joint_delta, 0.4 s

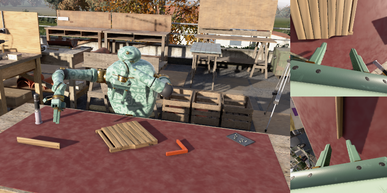R joints 124 46 -107 80 -106 60 -84, 745 -277 136, 57 18 -80, -78 -20 -59, 40. L joints 114 19 -64 104 142 -130 -16, 501 21 228, 13 -21 -97, 49 -83 24, 62. Torso joints 145. Base. Camera 2066 560 826, -92 -21 -33, -23 97 3

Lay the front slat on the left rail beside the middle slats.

R438373473312478530576500 L501505508508503506497500
